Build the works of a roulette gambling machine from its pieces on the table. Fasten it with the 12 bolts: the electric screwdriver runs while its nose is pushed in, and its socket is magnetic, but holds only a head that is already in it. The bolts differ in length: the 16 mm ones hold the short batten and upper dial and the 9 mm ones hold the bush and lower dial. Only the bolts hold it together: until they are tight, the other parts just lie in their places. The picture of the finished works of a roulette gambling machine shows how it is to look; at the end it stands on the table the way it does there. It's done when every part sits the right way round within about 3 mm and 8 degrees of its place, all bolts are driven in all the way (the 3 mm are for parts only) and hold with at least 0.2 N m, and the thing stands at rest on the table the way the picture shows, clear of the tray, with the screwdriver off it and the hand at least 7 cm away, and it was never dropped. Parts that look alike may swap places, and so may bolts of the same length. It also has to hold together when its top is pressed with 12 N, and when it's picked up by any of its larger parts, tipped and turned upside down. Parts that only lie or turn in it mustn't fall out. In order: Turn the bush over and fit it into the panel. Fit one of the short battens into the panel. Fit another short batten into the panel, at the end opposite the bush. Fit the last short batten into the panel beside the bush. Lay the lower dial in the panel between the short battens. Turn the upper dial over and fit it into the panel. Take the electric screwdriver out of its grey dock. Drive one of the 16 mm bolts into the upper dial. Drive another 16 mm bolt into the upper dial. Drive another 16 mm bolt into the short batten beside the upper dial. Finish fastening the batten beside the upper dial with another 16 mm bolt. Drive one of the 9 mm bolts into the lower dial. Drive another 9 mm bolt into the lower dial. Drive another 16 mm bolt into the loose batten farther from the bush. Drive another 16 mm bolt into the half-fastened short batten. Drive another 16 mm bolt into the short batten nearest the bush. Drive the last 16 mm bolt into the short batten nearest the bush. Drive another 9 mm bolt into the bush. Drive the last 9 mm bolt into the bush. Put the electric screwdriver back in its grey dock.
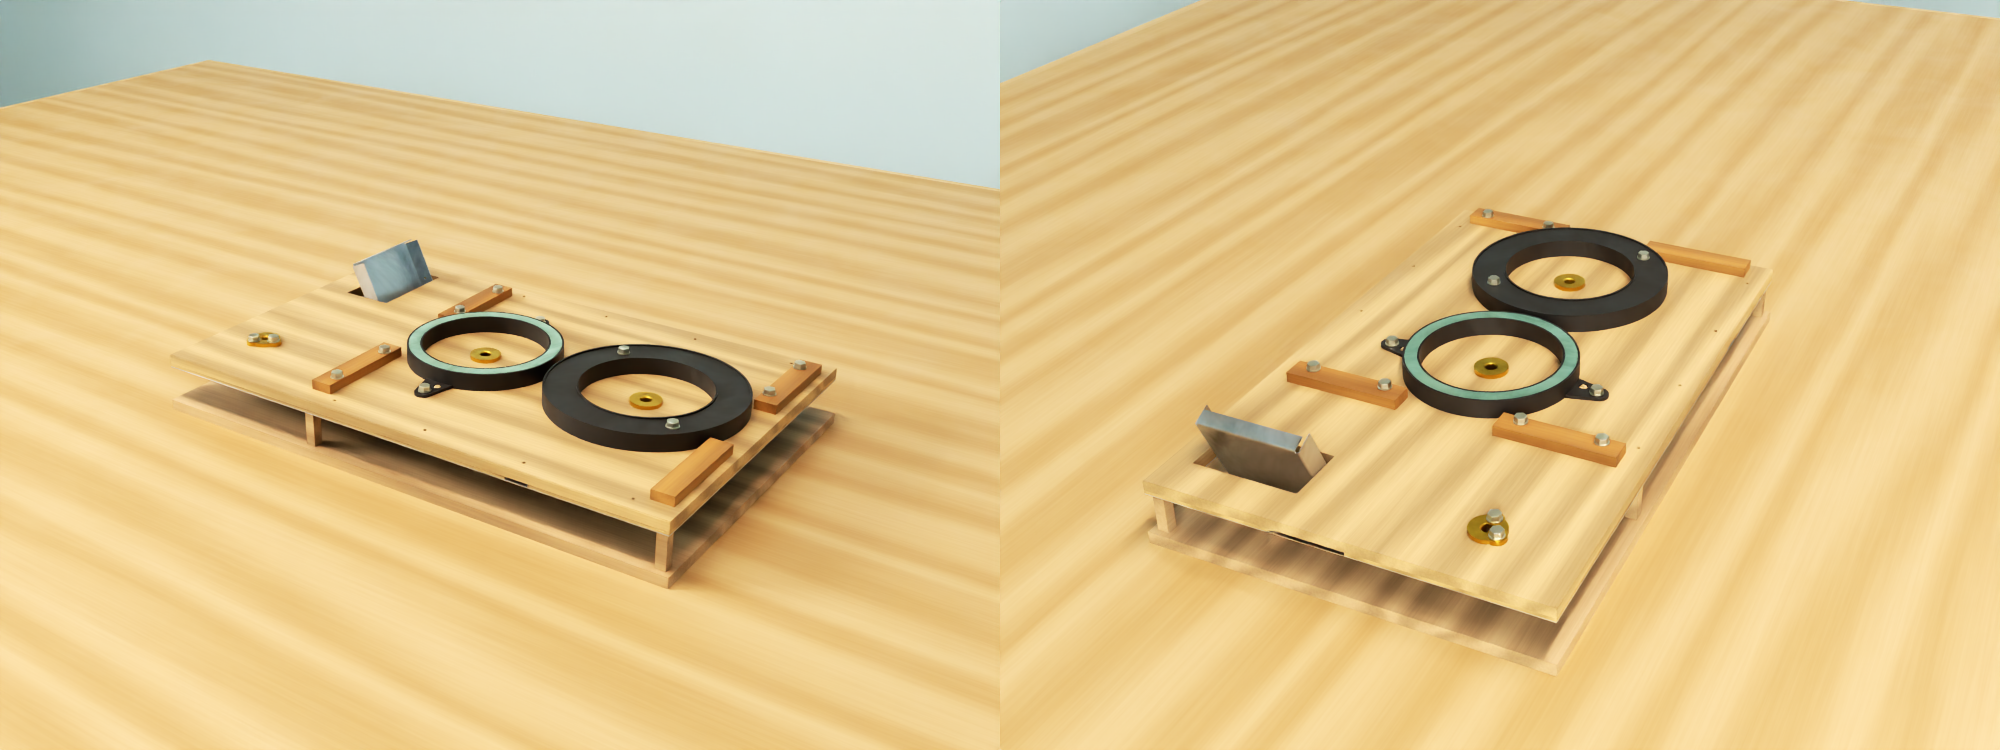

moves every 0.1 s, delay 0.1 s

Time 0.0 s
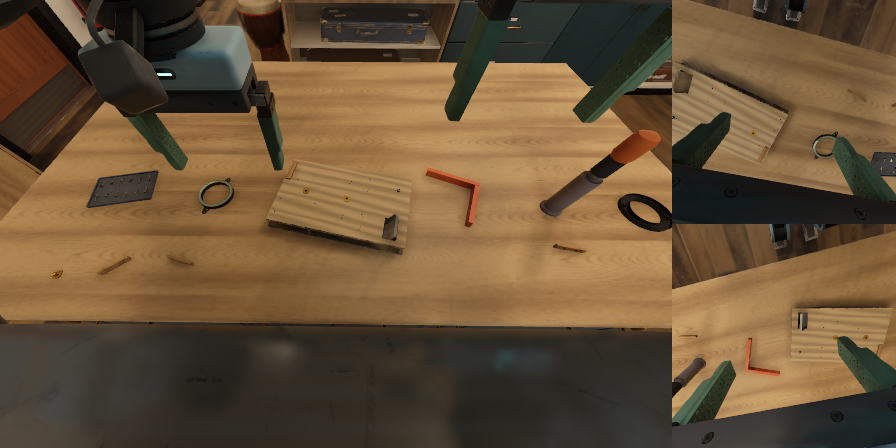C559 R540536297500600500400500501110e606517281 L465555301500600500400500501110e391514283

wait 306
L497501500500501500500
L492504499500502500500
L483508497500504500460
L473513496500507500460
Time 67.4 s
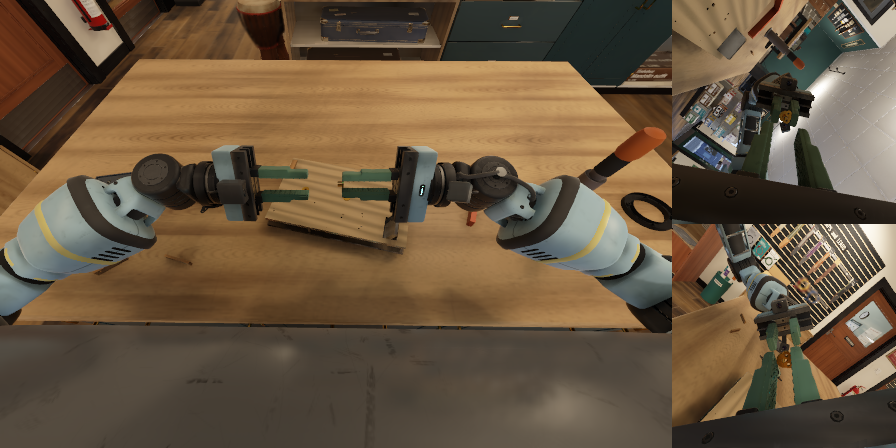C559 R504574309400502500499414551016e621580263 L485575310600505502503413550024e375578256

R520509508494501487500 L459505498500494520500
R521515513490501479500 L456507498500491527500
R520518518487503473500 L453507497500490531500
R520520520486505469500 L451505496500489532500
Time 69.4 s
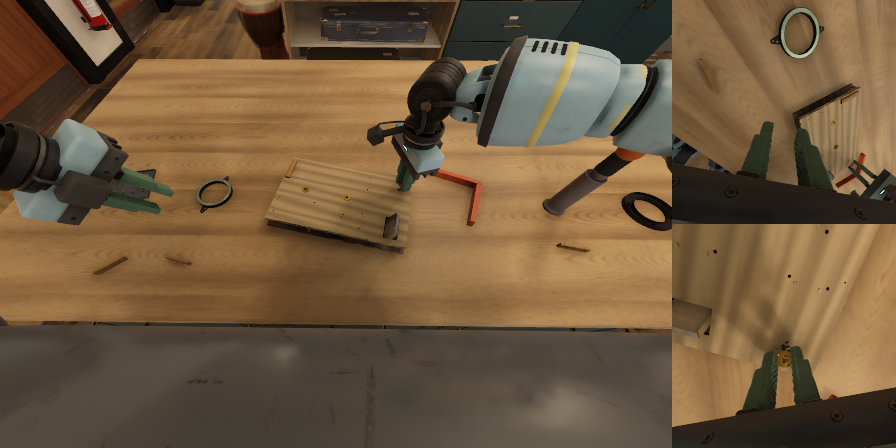C559 R539608338500600500471500596016e599536292 L431579305531589532562455565024e357543237

hold
hold
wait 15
R499500500
R497501500499500501500
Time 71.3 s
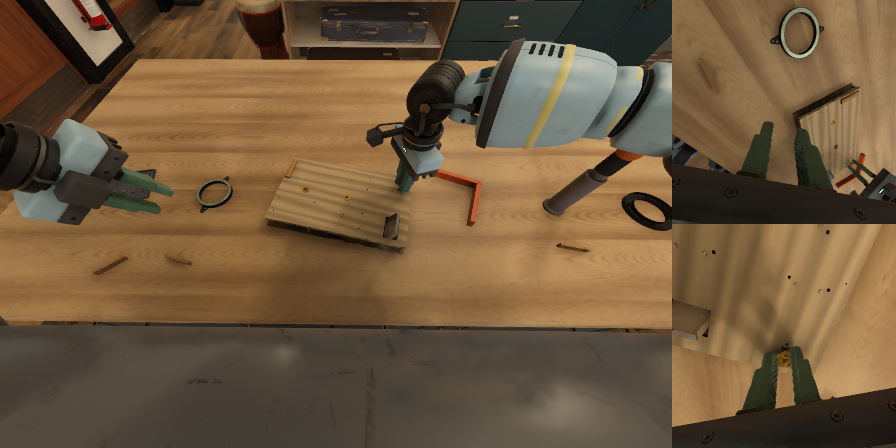C559 R538608338500600500471500596016e598536292 L431579305531589532562455565024e357543237

R496501500
R496501500
R497501500
hold
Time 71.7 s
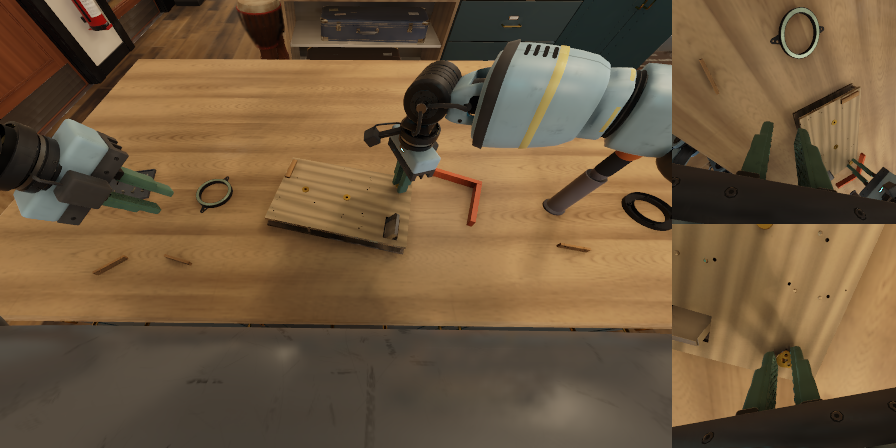C559 R537609338499600499471501596016e597537293 L431579305531589532562455565024e357543237

hold
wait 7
R500501500
R501502500500500501500
R501503501
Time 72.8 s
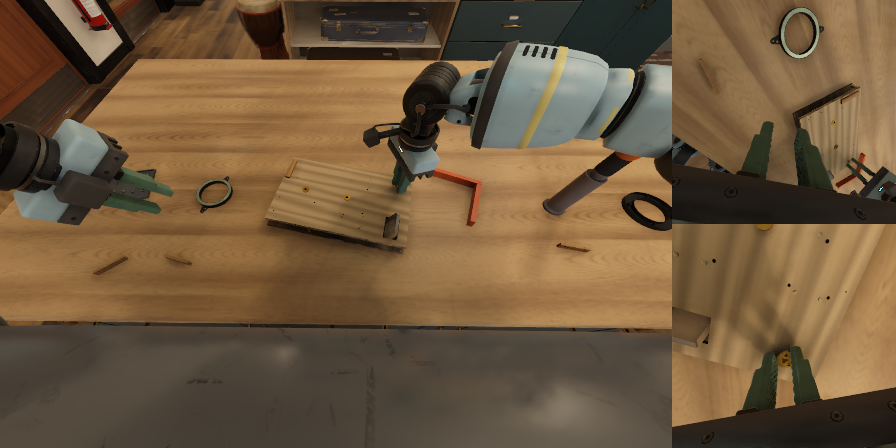C559 R537610338499600499471500596016e598537293 L431579305531589532562455565024e357543237

hold
R499502500
hold
R500502499
R501501500
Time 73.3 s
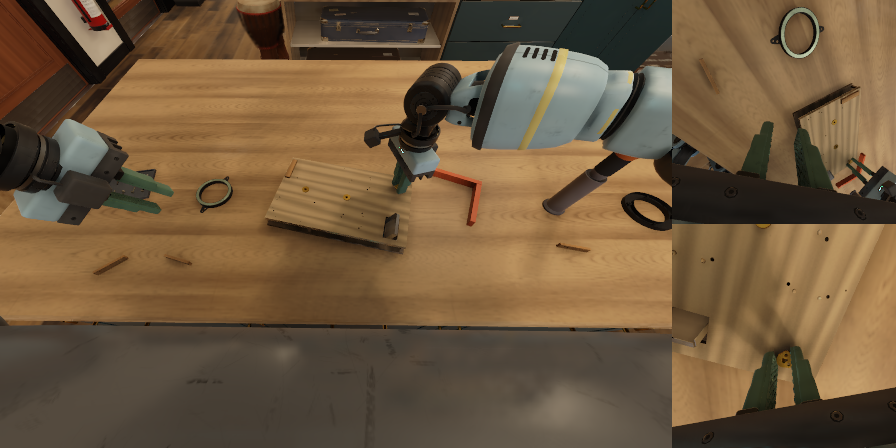C559 R537610338498600499471500596016e598537293 L431579305531589532562455565024e357543237

hold
R499501500
hold
R500502499
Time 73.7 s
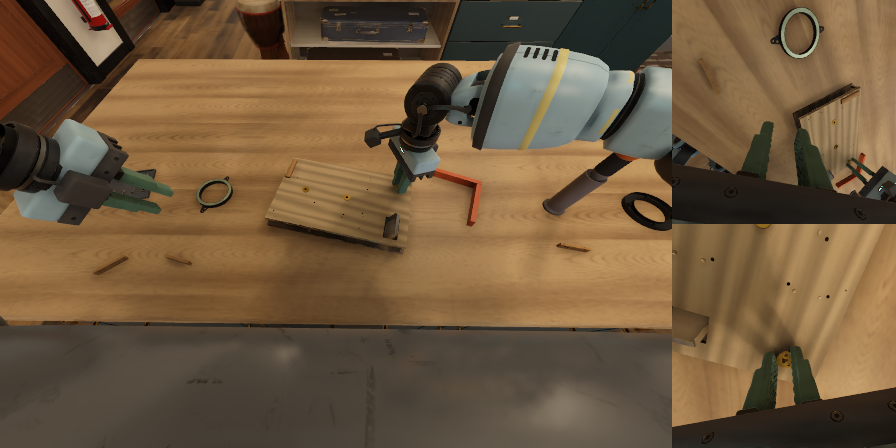C559 R537610338498600499471500596016e598537293 L431579305531589532562455565024e357543237

hold
R501500501
R500500501
R499501500
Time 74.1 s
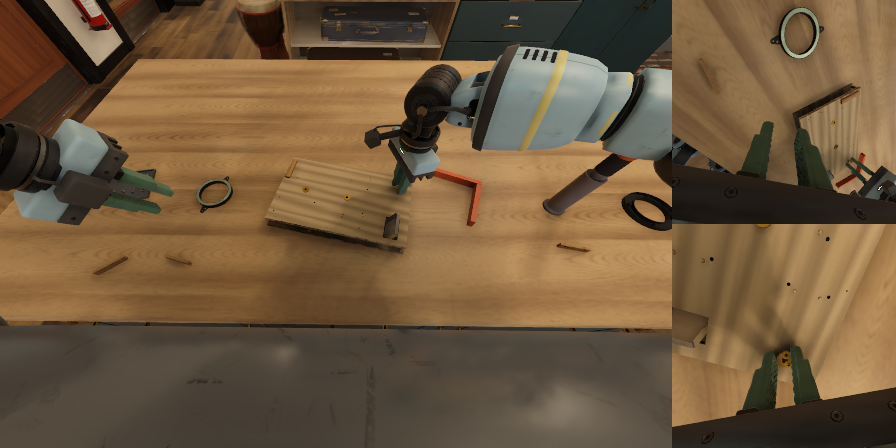C559 R537610338498600499471500596016e598538293 L431579305531589532562455565024e357543237

hold
R501501499
R501501499
R500502500
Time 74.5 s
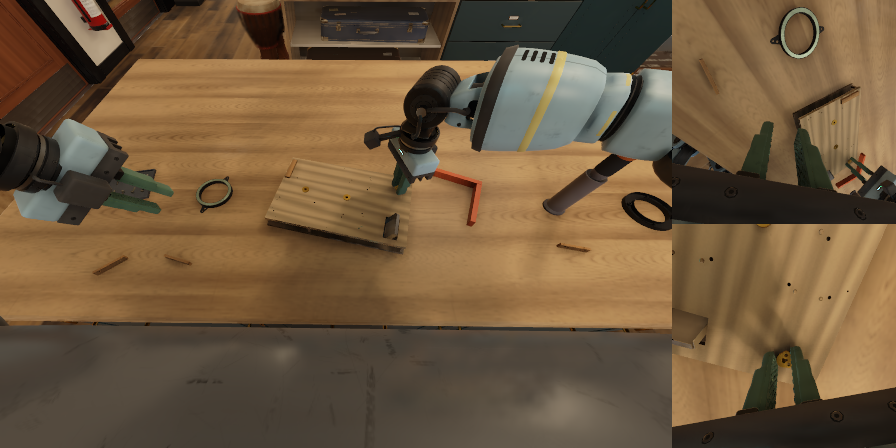C559 R537611338498600499471500596016e598538292 L431579305531589532562455565024e357543237

hold
hold
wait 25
R500501500
R500502500
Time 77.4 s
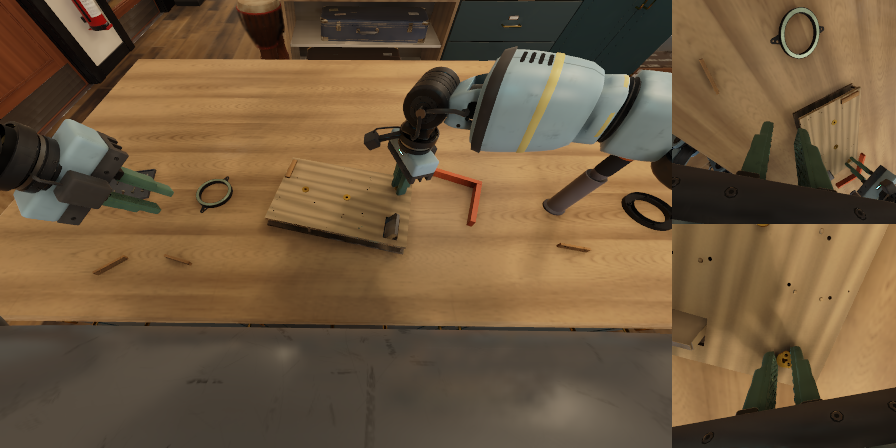C559 R537611338498600499471500596016e598538293 L431579305531589532562455565024e357543237

R500502500
hold
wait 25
R500501500500500500515
R500501500500500500511
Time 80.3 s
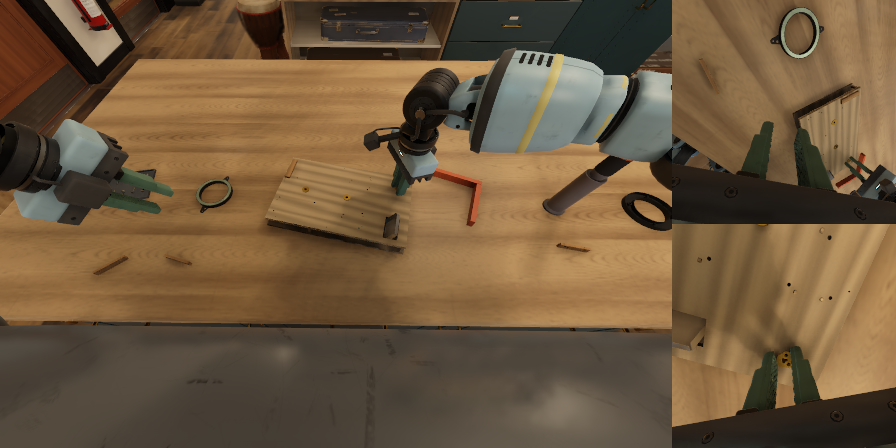C559 R537611338498600499471500596016e598538293 L431579305531589532562455565024e357543237

hold
hold
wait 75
R500500501
R500496501
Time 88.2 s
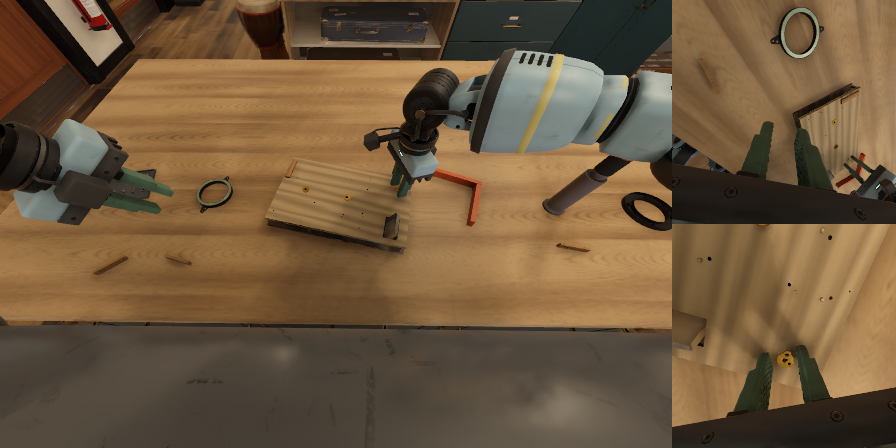C559 R537611338498600499471500596027e598538293 L431579305531589532562455565024e357543237

R501489499
R503480497
R508475493502500502500
R514474486504500504500
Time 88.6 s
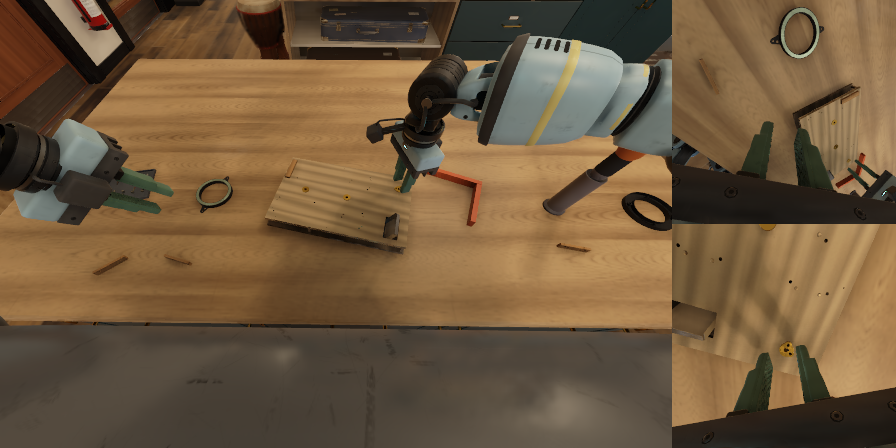C559 R539604336497600501471499596027e601534291 L431579305532589532562455565024e357543237

R521475478506500506500
R527476472507500507500
R531478468508500508500
R532480466509501508500
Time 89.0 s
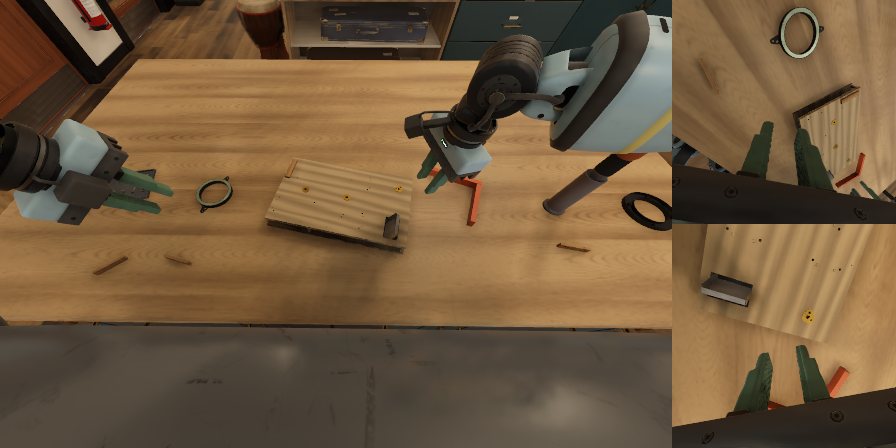C559 R550593325487598512472485595027e622531276 L431579305532589532562455565024e357543237

R531481467509501508500e544500447
R531479467508500508500
R529478469508500508500
R526481473507500507500
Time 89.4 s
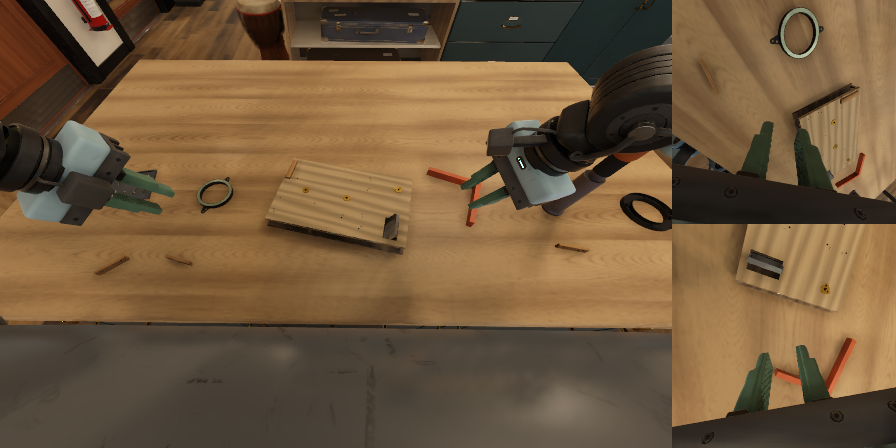C559 R561584310475593526476469592027e637533250 L428580305532589532562455564024e354543237

R522485478506500506500
R515489486504500504500
R508494493502500502500
R503497497
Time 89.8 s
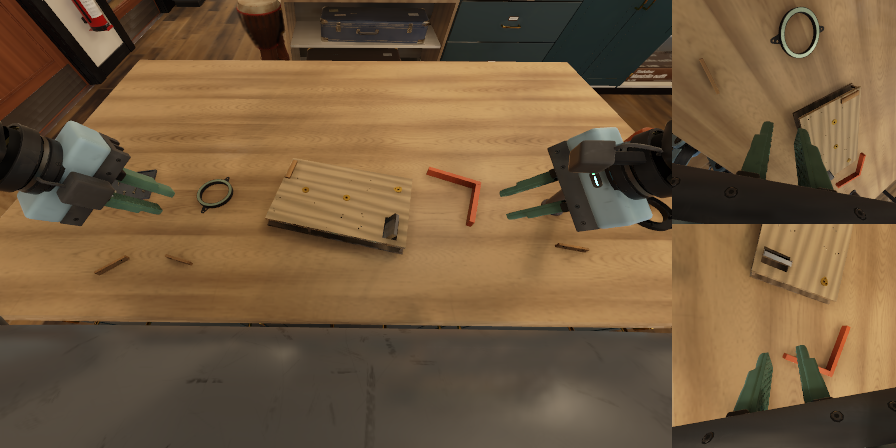C559 R571579304469590532478461589027e645536235 L431580305531589532562455565024e357543237

hold
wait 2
B500501500
B499505500
B497512500
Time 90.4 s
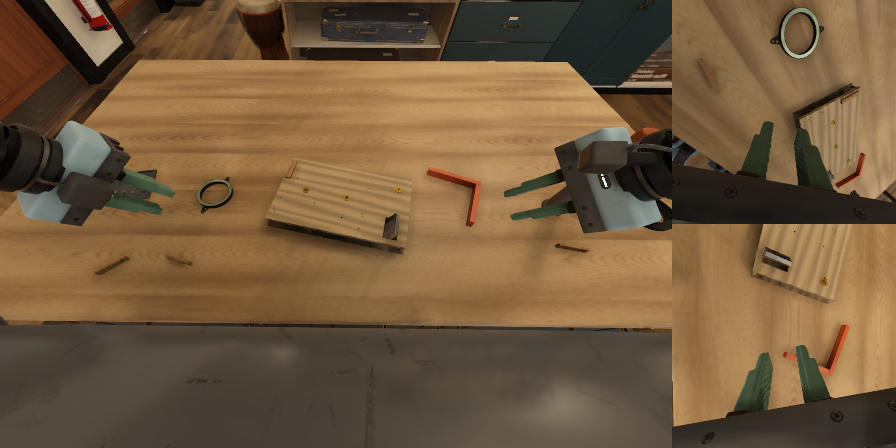C559 R571579304469590532478461589027e645536235 L431579305531589532562455565024e356543237

R499500500 B494520500
B493526500
B492529500
B491532500
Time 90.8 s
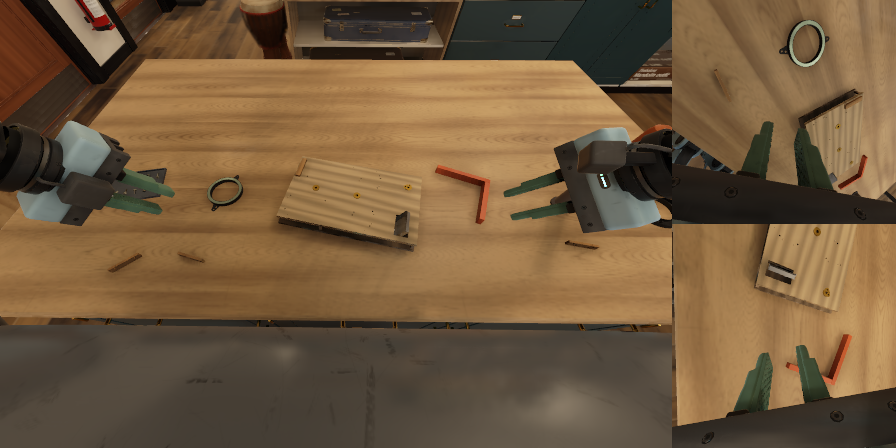C558 R567573307469590532479461590027e640530237 L427573309532589532562455564024e351537241

B491532500
B492531500
B493528499
B494525499
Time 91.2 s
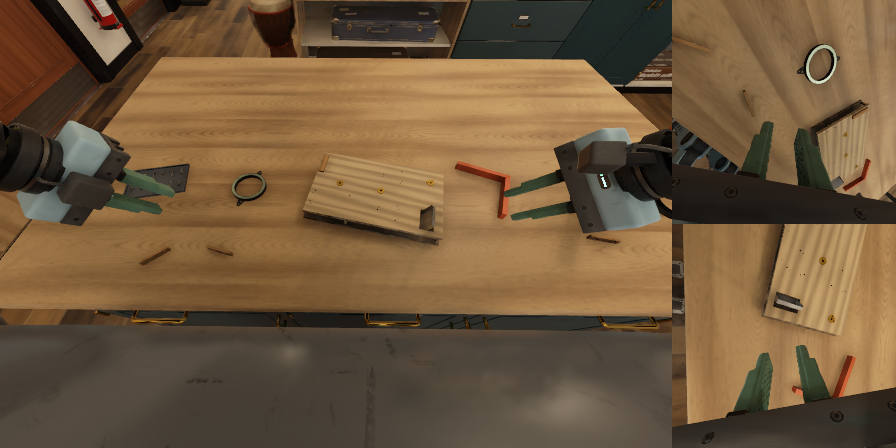C559 R568577304469590532478461589027e641535234 L428578306532589532562455564024e352541238

B495519500
B496512500
B498505500
hold
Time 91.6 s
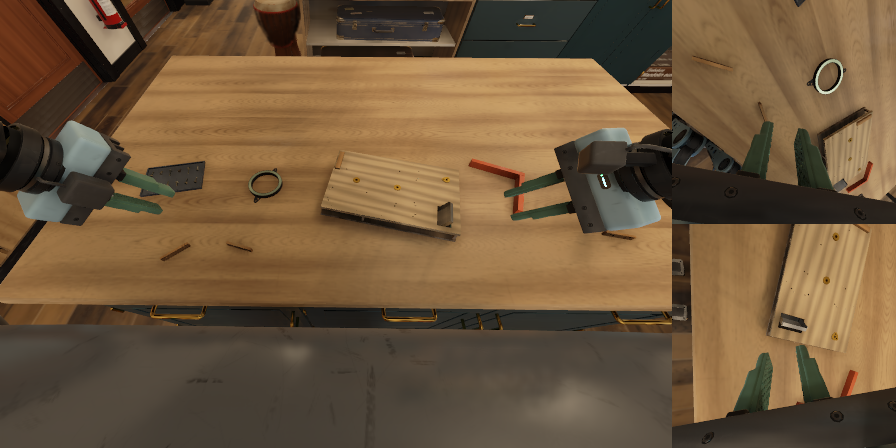C559 R569574301469590532479461589027e644531232 L429575303532589532562455564024e355538236

hold
hold
hold
hold
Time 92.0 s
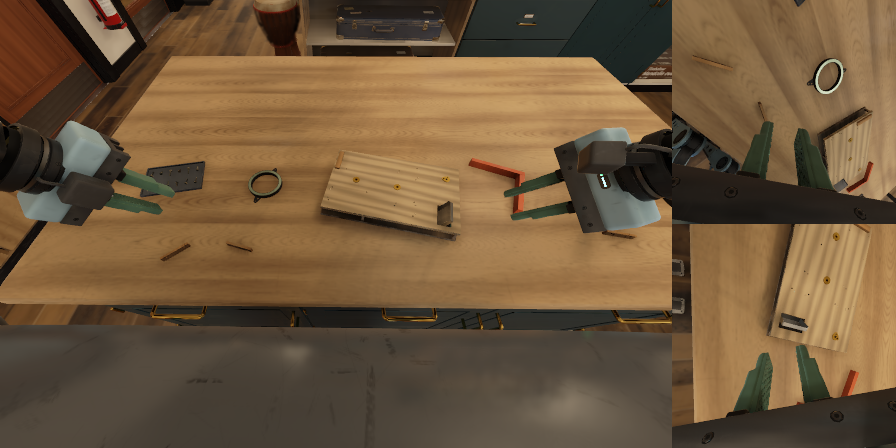C559 R569579305469590532479461590027e642536236 L429580308532589532562455564024e354543241

hold
hold
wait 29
L499502500498496500500
L497506499495492499500
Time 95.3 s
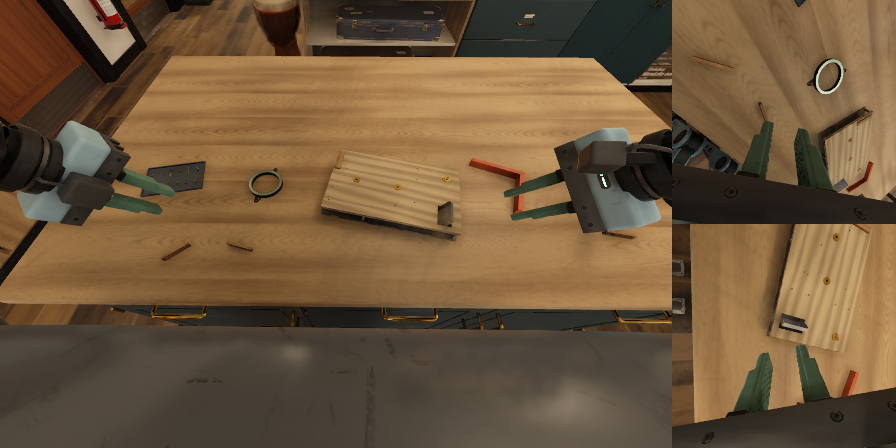C559 R570574302469590532479461589027e644531233 L429575303531590531559456568024e356538236

L493512498491484499500
L489517497488477499500
L487521496486471499500
L486522495484467500500
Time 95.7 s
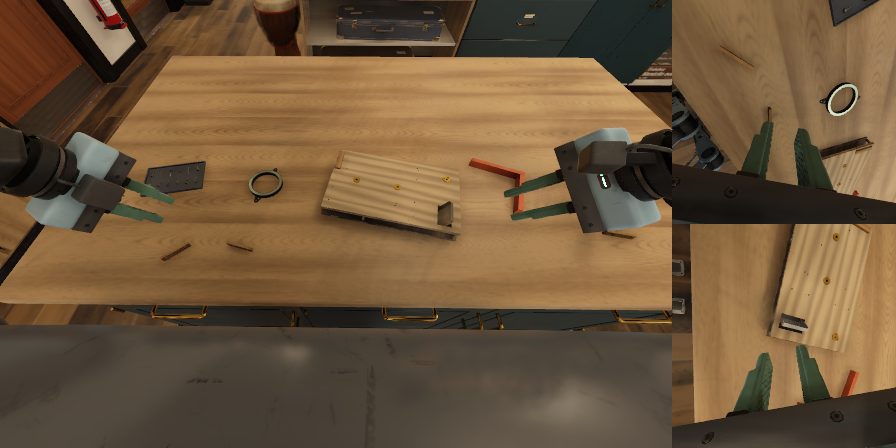C559 R570574302469590532478461589027e644531233 L425582302524594525534468589024e356540237

L486523495484465501500
L486523495486465502500
L485522495487464504500
L485521496488464505500
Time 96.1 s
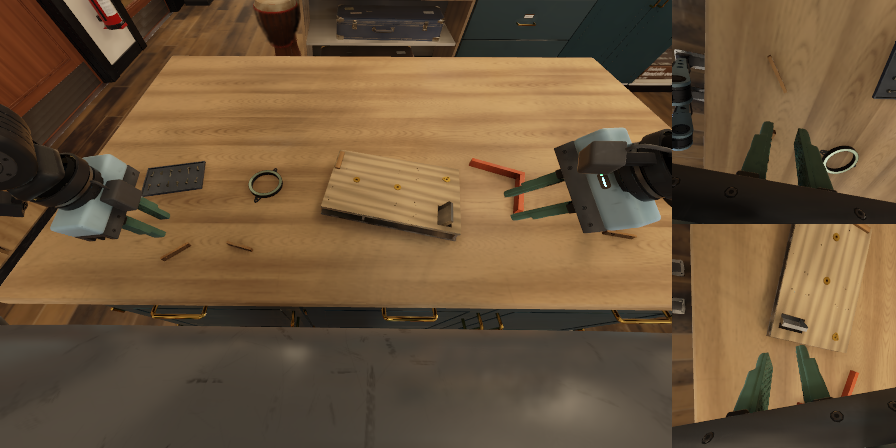C559 R570574302469590532478461589027e644531233 L418593300509599511476492597024e357543240

L487522496490467505500
L489523496491470505500e503504507
L492522497494478504500
L495522499497485503500
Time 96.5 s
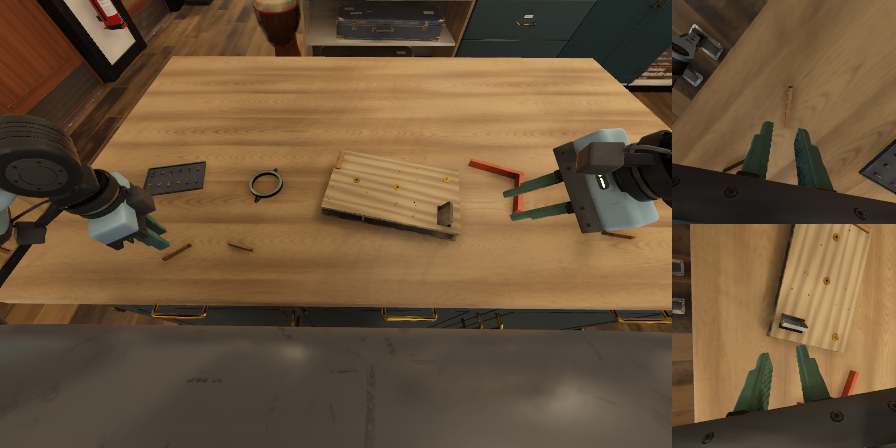C560 R570578306469590532477461589027e645534238 L415605301501600502441499581024e360548245

L498520499498493501500
L499516500
L500512499500500500500
L500508500
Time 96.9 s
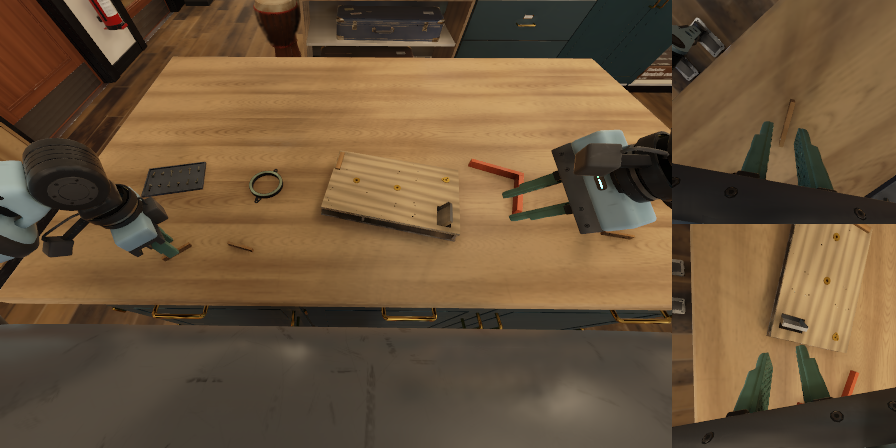C560 R570578306469590531477461589027e645534238 L414613301500600500436500577024e360551246

L500504500
hold
L500500500
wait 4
L499502501
L499503502
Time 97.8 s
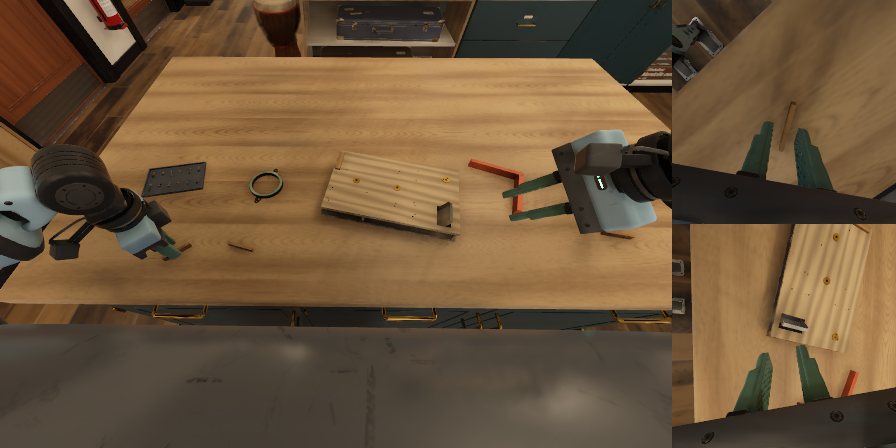C560 R570578306469590531477461589027e645534238 L414614301500600500436500577024e360552246

L499505502
L498507501
L499508501
L500507500
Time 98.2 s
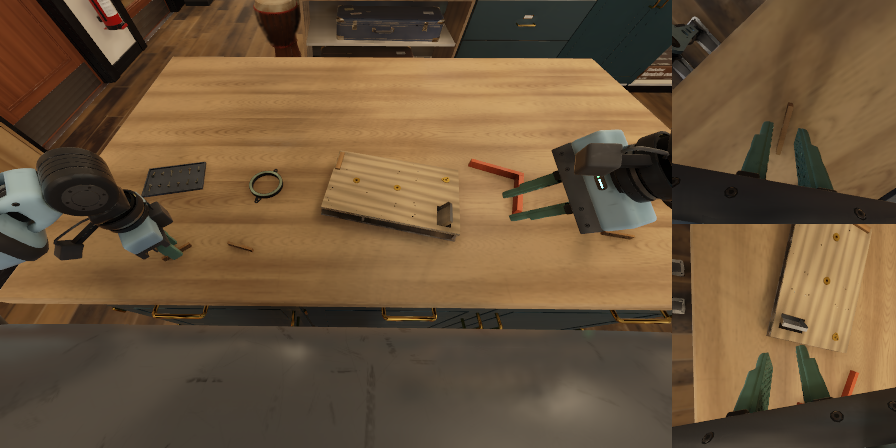C560 R570578306469590531477461589027e645534238 L413617301500600500436500577024e361552246

L501505499
L500503500
L500502500
hold
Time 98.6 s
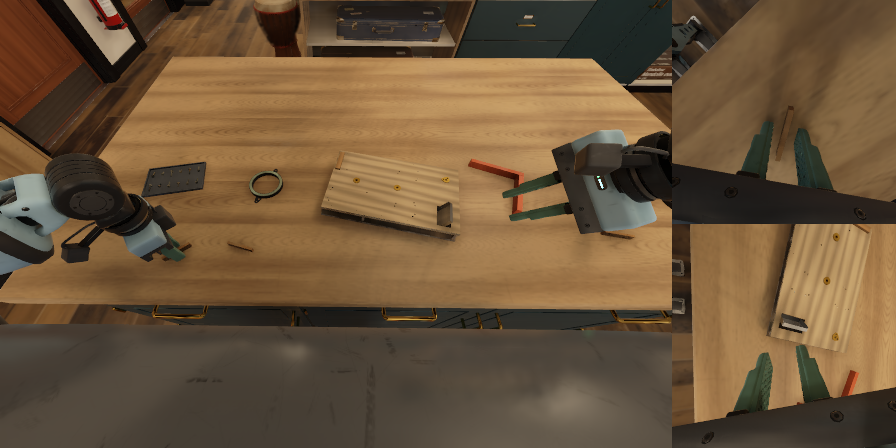C560 R570578306469590531477461589027e645534238 L413619301500600500436500577024e361553246

hold
L500500500500500500476
hold
hold
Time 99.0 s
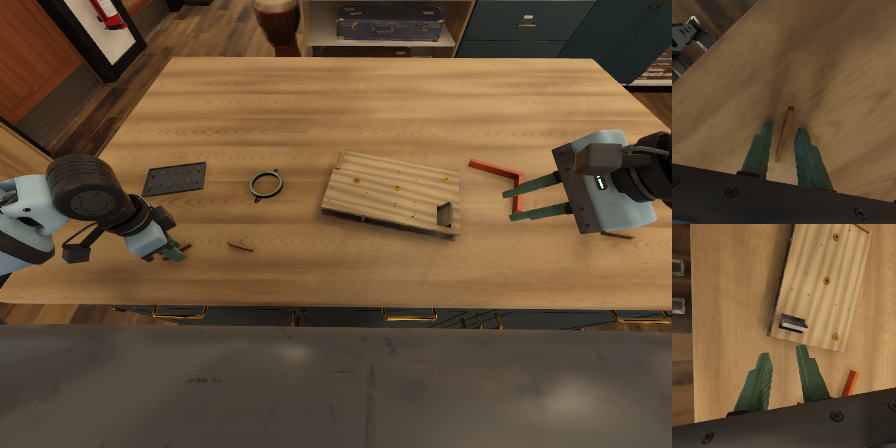C560 R570578306469590531477461589027e645534238 L413619301500600500436500577012e361553246

hold
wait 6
L500499500
R496499500499500502500 L500496500
R491499501499500504540 L501491500
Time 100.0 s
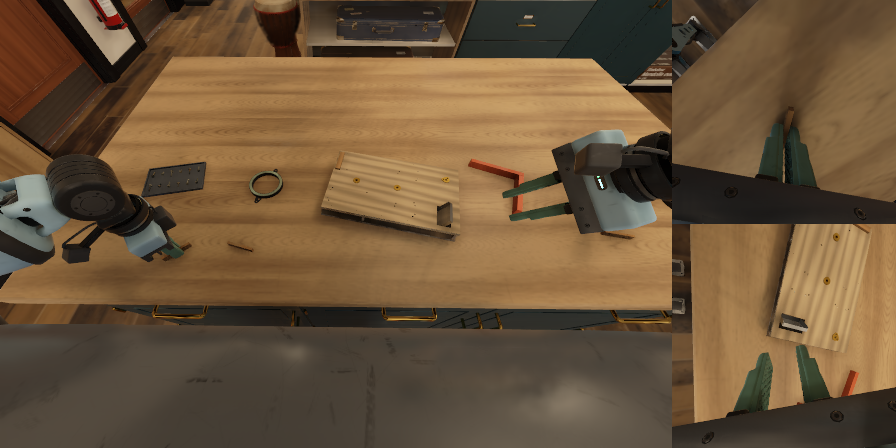C560 R570578306468590531477461589027e645534238 L413619301500600500436500577005e361553246

R485498502498501506540 L502483500
R479497502496501509540 L503476500500499499500
R473496502495501512534 L511474501500496498500
R469495503495501514500 L522474501499493497500
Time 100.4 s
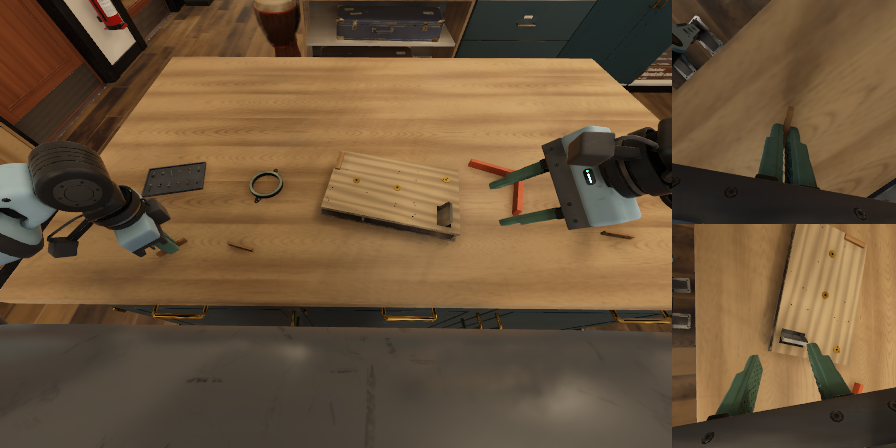C559 R561577308457586527485463592071e644535243 L417610305501600500435500576005e361552251

R467494504494502516500 L536476504499490495500e510500523
R466493504492502517500 L546479507499487494500
R464492504492501517500 L552481507499486493500
R461492504492500517500 L555481506498485492500
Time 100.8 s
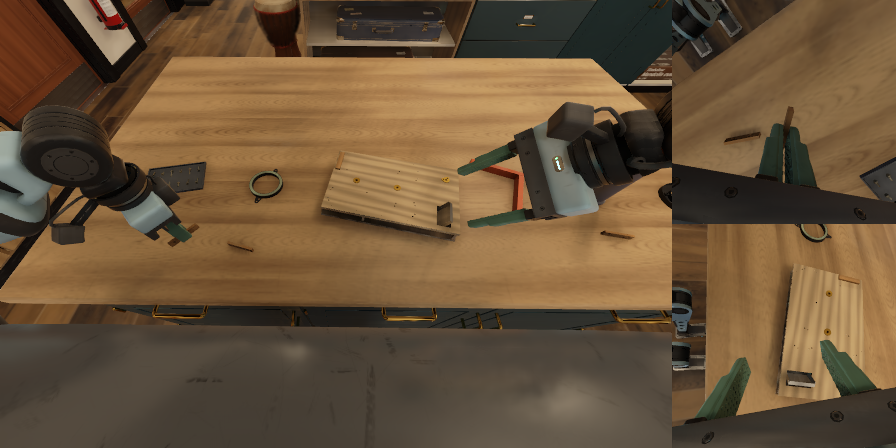C559 R548575310440577521494470595076e641535251 L433601307508600500424506565005e367553263

R461491505491500517500 L553481506498485492500e524503535
R461491506490500516500e488503525 L551482506497485492500
R462493505491500516500 L550481506497485492500
R463493504491500515500 L552479507497485492500
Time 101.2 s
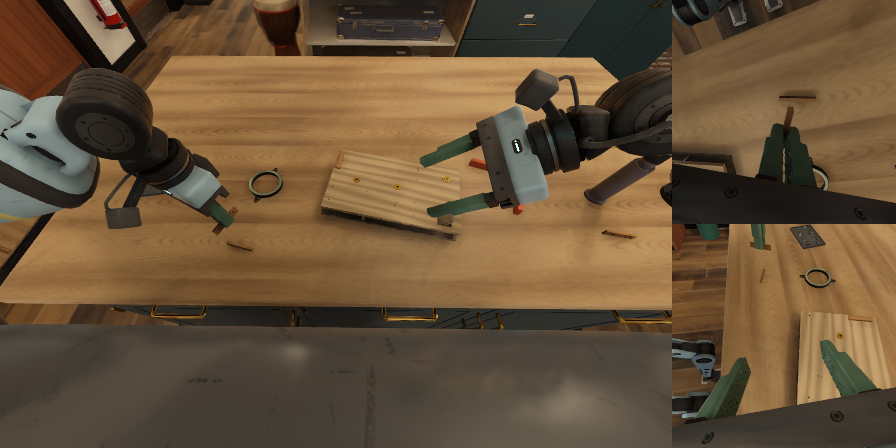C559 R527566307421560510501485599076e634533257 L457587304521598500412519543005e377549272

R465496503491500514500 L552480505496485492500
R467495504493499513500e485510522 L551479506496485492500
R472498503494499509500 L551479505496485492500
R477502503496500506500 L550480504495486492500e535496523
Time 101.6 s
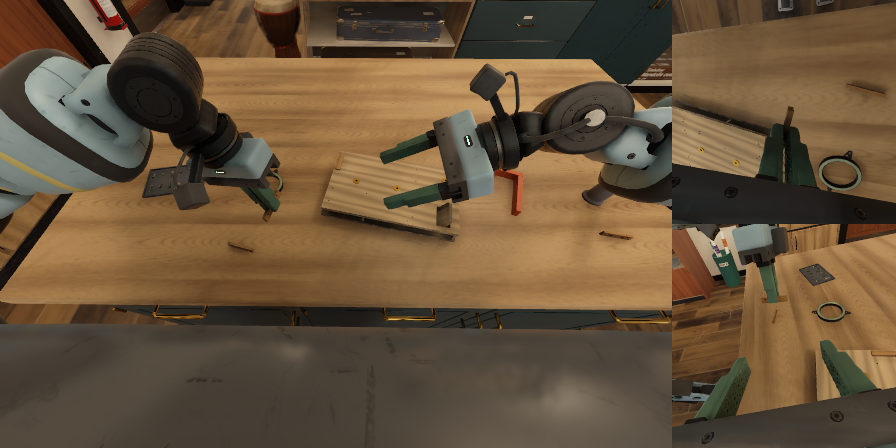C559 R516570314412547503501497600076e629542272 L479584312531595499408530523005e394555290

R481503501498500504500 L547481505495487493500
R484505500499500502500 L541485504495489494500
R487505499 L530489503497492495500
R489505499 L519494503499494497500
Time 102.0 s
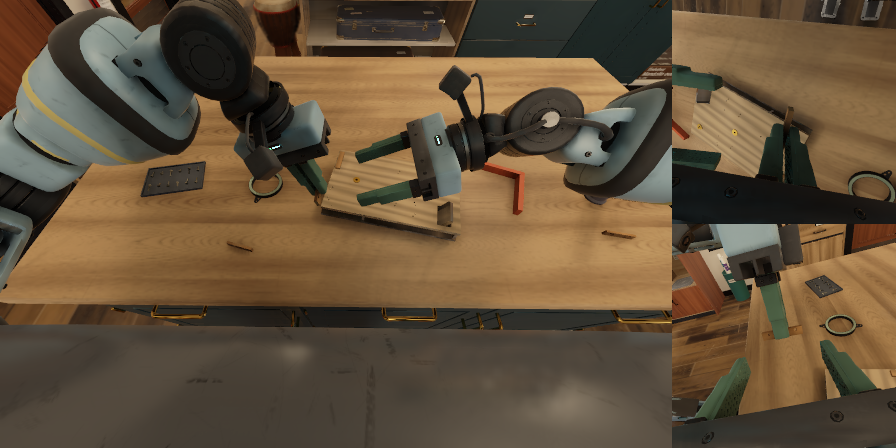C560 R507569312409542500500500600076e624542276 L497574312540592499408540503005e406551294

R492504499 L509497502499497498500
R494503500
L500500500
R499500501
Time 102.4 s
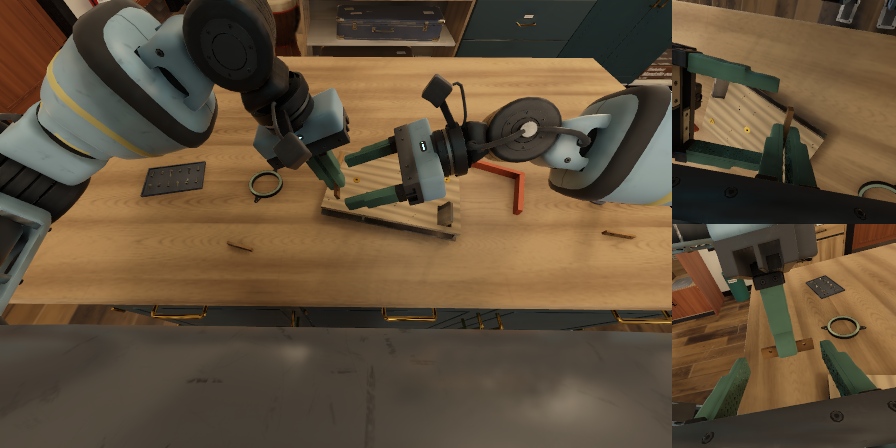C560 R503571312409542500500500600076e622542278 L501573313542591500409542499005e407551295

hold
hold
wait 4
R499501500
R497501501499499499500
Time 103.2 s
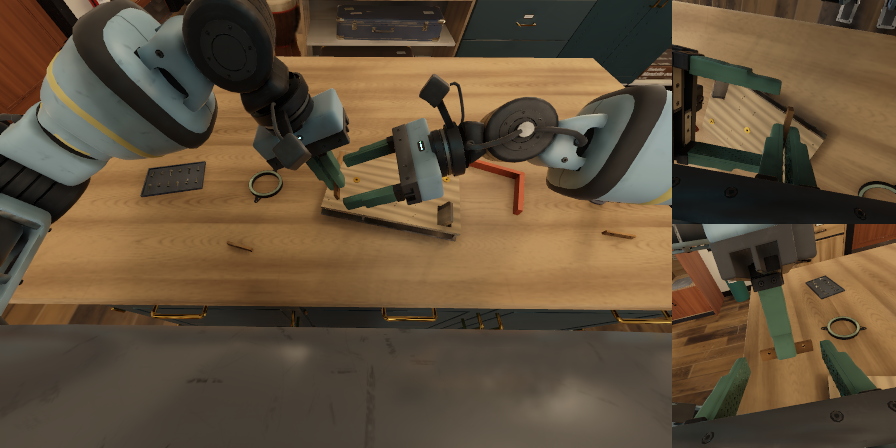C560 R503571312409542500500500600076e622542278 L501573313542591500409542499005e407551295

R494502502
R494503502500499499500
R495503502
R496502501
